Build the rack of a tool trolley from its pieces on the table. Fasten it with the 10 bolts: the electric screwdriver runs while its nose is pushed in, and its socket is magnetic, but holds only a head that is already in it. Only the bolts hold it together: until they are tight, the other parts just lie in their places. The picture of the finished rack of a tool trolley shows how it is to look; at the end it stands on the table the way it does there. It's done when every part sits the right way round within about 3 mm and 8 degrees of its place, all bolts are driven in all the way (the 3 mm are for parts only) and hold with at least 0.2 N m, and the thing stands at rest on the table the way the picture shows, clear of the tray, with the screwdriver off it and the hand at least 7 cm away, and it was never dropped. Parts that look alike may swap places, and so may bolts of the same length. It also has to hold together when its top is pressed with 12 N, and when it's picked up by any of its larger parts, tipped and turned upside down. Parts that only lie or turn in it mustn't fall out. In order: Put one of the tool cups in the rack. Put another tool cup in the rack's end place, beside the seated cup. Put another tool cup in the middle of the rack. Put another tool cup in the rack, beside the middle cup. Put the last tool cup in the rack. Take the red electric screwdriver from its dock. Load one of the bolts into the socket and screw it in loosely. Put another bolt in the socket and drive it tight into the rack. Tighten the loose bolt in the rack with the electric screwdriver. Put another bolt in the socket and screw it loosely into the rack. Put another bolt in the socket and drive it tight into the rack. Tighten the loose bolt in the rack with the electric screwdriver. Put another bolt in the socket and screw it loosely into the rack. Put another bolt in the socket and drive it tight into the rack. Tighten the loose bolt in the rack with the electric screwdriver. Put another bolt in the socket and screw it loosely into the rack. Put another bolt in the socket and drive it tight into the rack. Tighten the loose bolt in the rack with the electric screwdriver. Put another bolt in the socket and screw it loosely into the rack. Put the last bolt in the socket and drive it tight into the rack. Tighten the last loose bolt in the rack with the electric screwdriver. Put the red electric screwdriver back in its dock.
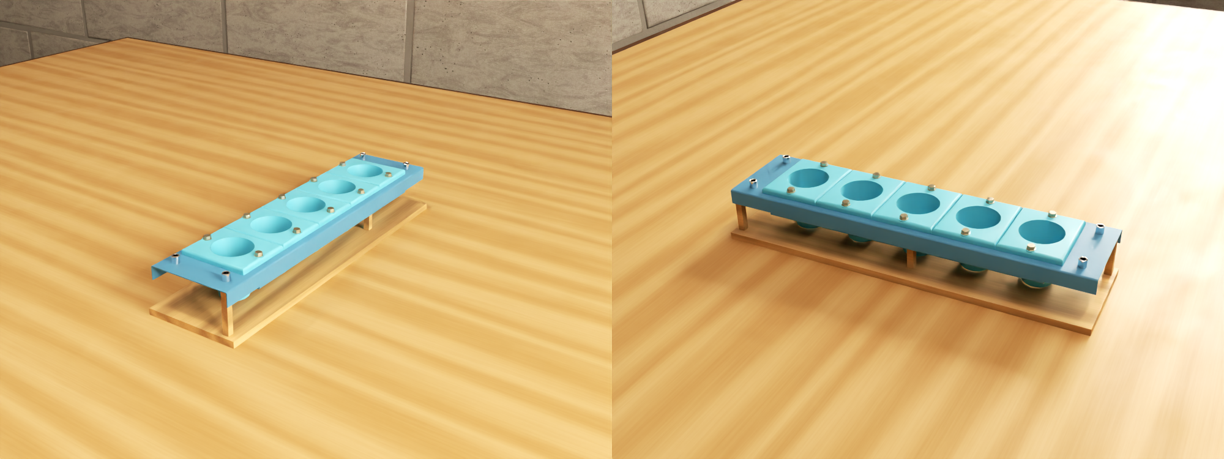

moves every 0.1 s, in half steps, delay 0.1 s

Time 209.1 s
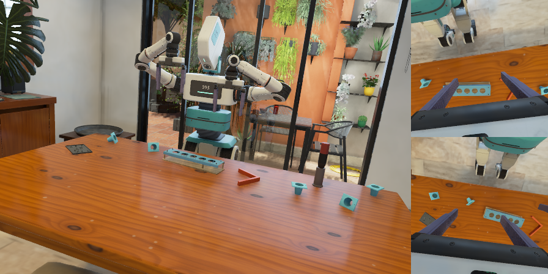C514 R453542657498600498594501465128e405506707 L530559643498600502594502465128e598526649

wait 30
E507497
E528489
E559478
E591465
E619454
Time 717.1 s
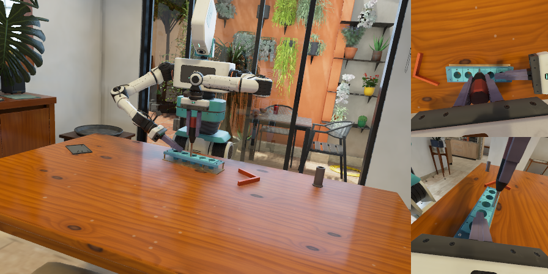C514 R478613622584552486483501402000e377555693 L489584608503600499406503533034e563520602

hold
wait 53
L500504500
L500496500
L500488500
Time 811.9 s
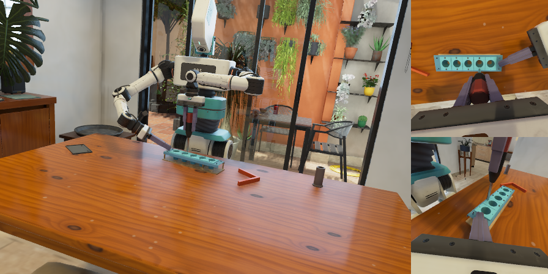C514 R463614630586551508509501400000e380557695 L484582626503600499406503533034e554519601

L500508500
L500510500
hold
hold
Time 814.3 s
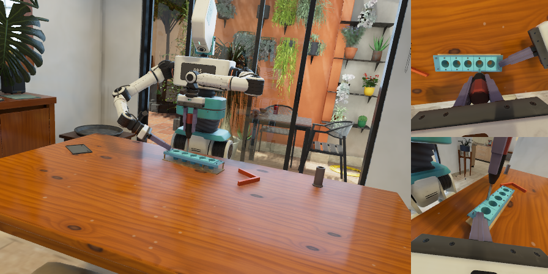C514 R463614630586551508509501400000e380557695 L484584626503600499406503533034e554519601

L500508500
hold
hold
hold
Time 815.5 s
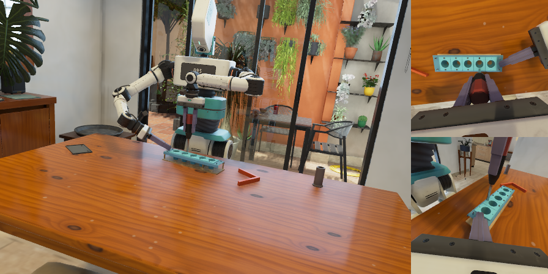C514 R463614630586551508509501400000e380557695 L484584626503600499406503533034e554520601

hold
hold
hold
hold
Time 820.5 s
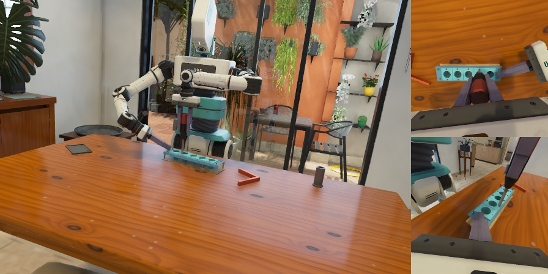C514 R463614630586551508509501400000e380557695 L478582615503600499406503533034e551519601

L499508498
L499510498
L499510498
L500510500
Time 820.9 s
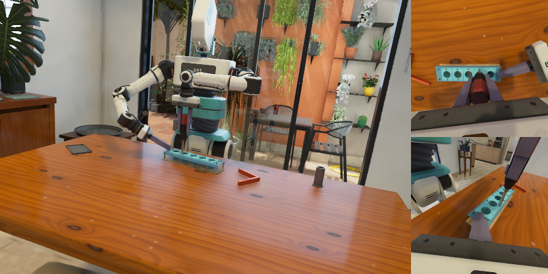C514 R463614630586551508509501400000e380557695 L478583614503600499406503533034e551519601

L500510500
L500508500
hold
hold
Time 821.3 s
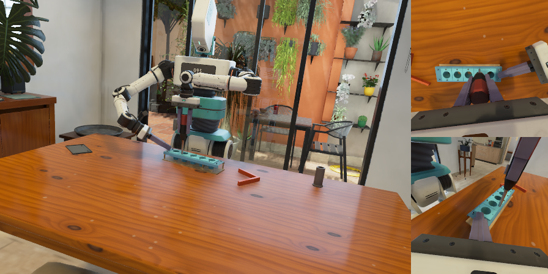C514 R463614630586551508509501400000e380557695 L478583614503600499406503533034e551519601

hold
hold
hold
hold
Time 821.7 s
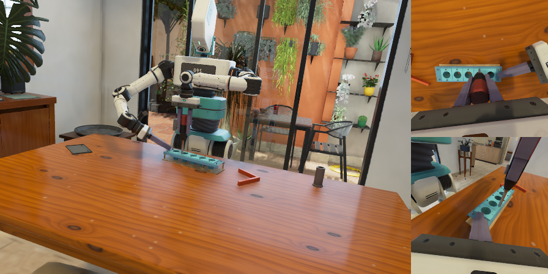C514 R463614630586551508509501400000e380557695 L478583614503600499406503533034e551519601

hold
hold
hold
hold
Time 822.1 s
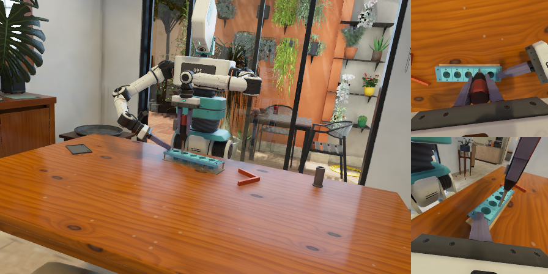C514 R463614630586551508509501400000e380557695 L478583614503600499406503533034e551519601

hold
hold
L500506500
hold
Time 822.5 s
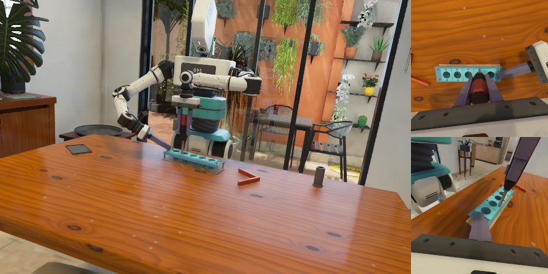C514 R463614630586551508509501400000e380557695 L478584614503600499406503533034e551519601

hold
L500506500
hold
hold
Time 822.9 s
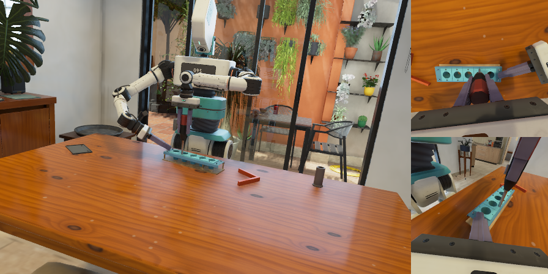C514 R463614630586551508509501400000e380557695 L478584614503600499406503533034e551519601

L500506500
hold
L500506500
hold
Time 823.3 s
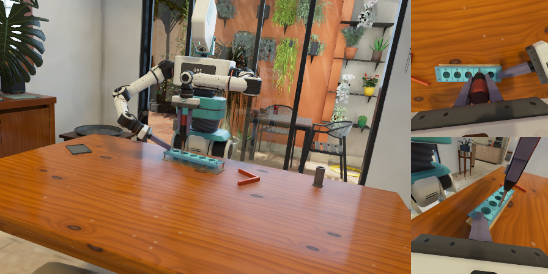C514 R463614630586551508509501400000e380557695 L478584614503600499406503533034e551519601

hold
L500506500
hold
L500506500
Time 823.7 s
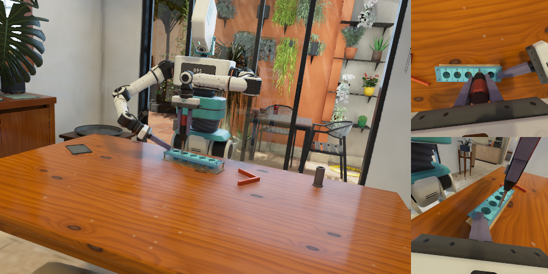C514 R463614630586551508509501400000e380557695 L478584614503600499406503533034e551520601

hold
L500506500
hold
hold
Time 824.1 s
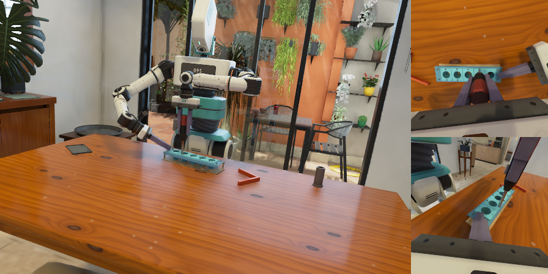C514 R463614630586551508509501400000e380557695 L478584614503600499405503532034e551520601

L500508500
hold
hold
hold
hold
hold
hold
hold
hold
hold
hold
L500508500
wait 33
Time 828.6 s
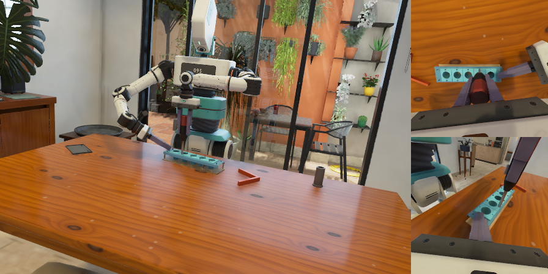C514 R463614630586551508509501400000e380557695 L478584614503600499406503533034e551520601

hold
hold
hold
hold
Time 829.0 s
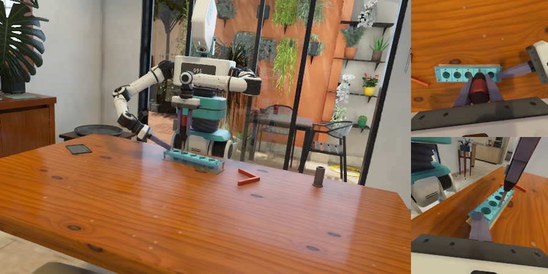C514 R463614630586551508509501400000e380557695 L478584614503600499406503533034e551520601

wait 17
L500506500
L500502500
L500498500
L500492500
R499510502 L499480498
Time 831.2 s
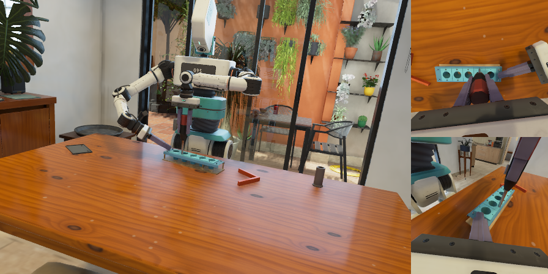C514 R463614630586551508509501400000e380557695 L478583614503600499406503533034e551519601

R499506502 L497462497
R497496503 L494452487
R499482502 L490452478
R494468500499500504500 L483452461
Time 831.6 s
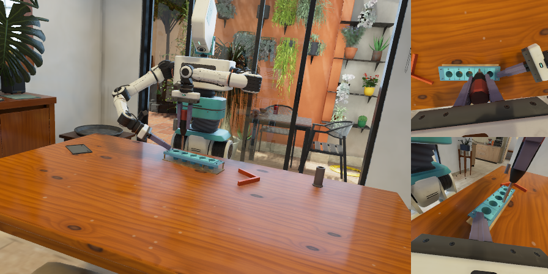C514 R462613630585552508509501400000e379557695 L477576612503600499406503533034e551516601

R481464499500500506500 L479454446
R458470499499502513500 L472456431
R435482499499502519500 L468456422
R415494499501500525500 L468458424
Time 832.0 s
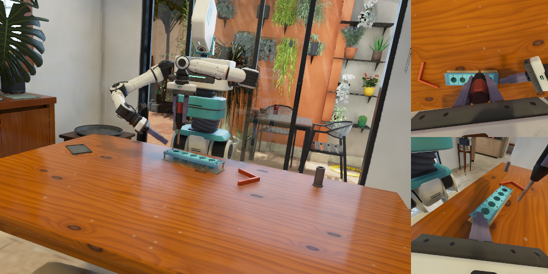C514 R455606630581558507508501400000e375552697 L472566599503600500406503533034e546511601

R399506497502500529500 L474464437
R391512495500502531500 L480474452
R389512498499502534500 L487482468
R392512499499502534500 L493488483
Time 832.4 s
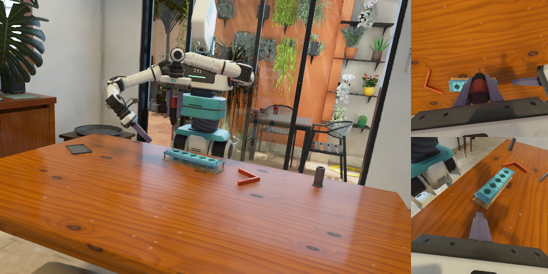C514 R432607629566575506506503400000e370544699 L467559587503600500406503533034e538507602

R398510497500502531500
R397508496500502531500 L501498498
R393510497498502532500e489470505
R391510497498502532500
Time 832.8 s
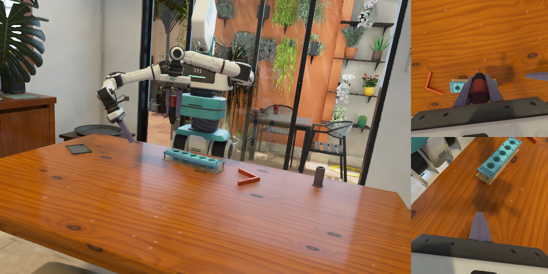C514 R408609628547588505503504400000e367537701 L466559585503600499406503533034e537506603

R391510495499502534500
R391510495499504534500
R389508496499504534500
R387508498499502534500
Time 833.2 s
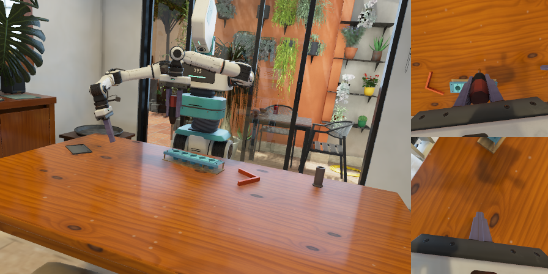C514 R383611628524597503500503400000e366533702 L466559585503600499406503533034e537506603

R391508497497502532500
R408512497497504528500
R429520499498502521500
R454528498498500515500
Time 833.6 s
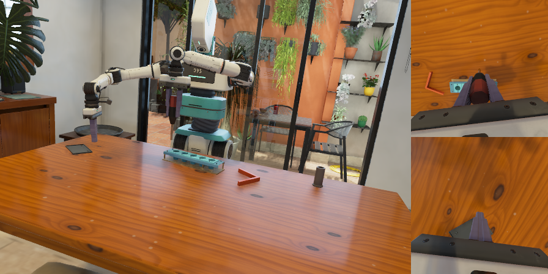C514 R361613627503600502497502400000e365531702 L466559585503600499406503533034e537506603

R477534500
R493530498
R498522501501500502500
R500512500
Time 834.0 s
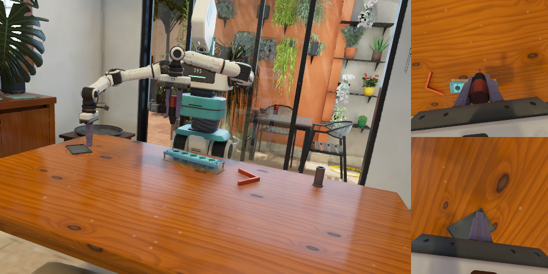C514 R356619627498600501497501400000e366533701 L466559585503600499406503533034e537506603

hold
hold
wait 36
R500502500
R500506500
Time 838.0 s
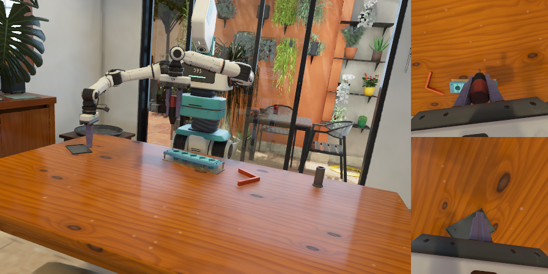C514 R356621627497600501497501400000e366533701 L466559585503600499406503533034e537506603

R500510500
R500514500
R500514500
R501510502
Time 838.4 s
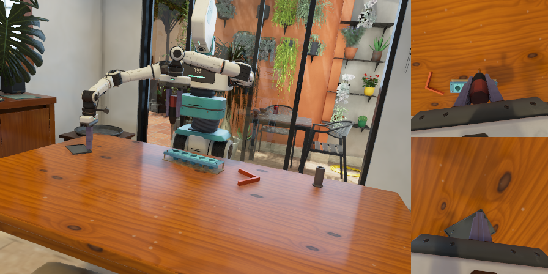C514 R356623627498600502498501400000e367534700 L466559585503600499406503533034e537506603

R501506502
R498506501
R496504499
R494504500
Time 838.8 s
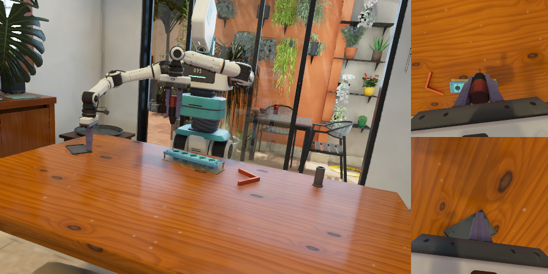C514 R356624627497600501498501400000e367535700 L466559585503600499406503533034e537506603

R490504501
R490504501
R490504501
R488504501
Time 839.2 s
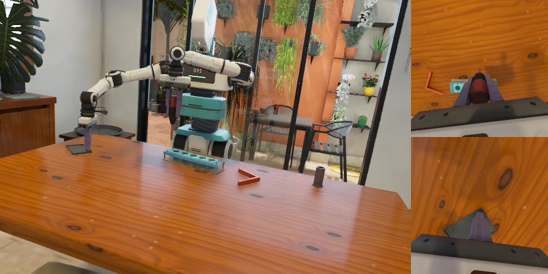C514 R354624627497600501498501400000e367535700 L466559585503600499406503533034e537506603

R488504503
R490504503 L498498501
R488504501
R488504501
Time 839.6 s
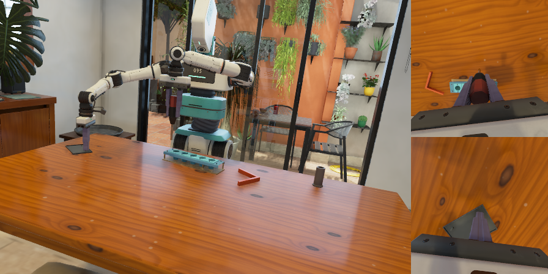C514 R351624627498600501498501400000e367535700 L466559585503600499406503533034e537506603

R490504503
R488504501
R488504501
R490504501
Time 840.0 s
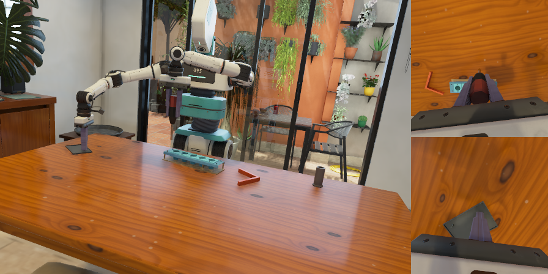C514 R349624627498600501497501400000e367535699 L466559585503600499406503533034e537506603

R490500501
R490496503
R494488502
R498480501
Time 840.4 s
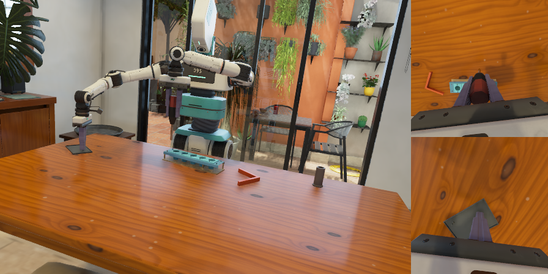C514 R347624627498600502498502400000e367535699 L466559585503600499406503533034e537506603

R500478500
R500480500
R500486500
hold
